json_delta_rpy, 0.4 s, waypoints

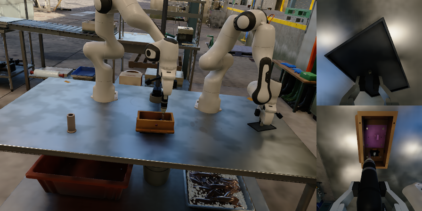R 434 57 979, 0 1 -100, -99 -10 0, 34. L 233 666 781, -2 -4 -100, 100 -7 -2, 14. Camera 1668 50 1460, -91 -2 -40, -6 99 9

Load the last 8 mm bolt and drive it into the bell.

{"right": {"position": {"x": 0.0, "y": 0.0, "z": 3.0}, "grip": 0.30}, "left": {"position": {"x": 0.0, "y": 0.0, "z": 0.1}}}
